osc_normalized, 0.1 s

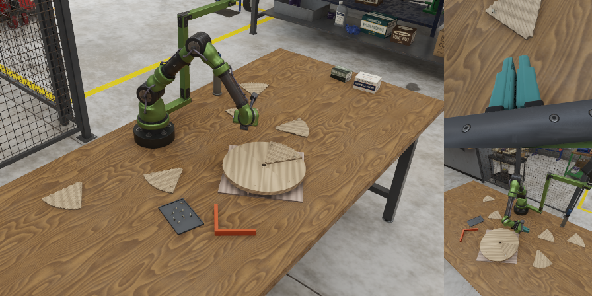R 273 245 85, -56 60 -57, 78 60 -14, 6. Camera 1272 -1065 1079, -53 63 -57, 76 65 2

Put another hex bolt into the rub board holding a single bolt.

[-0.069, 0.119, -0.019, 0.061, 0.024, 0.089, 0.88]
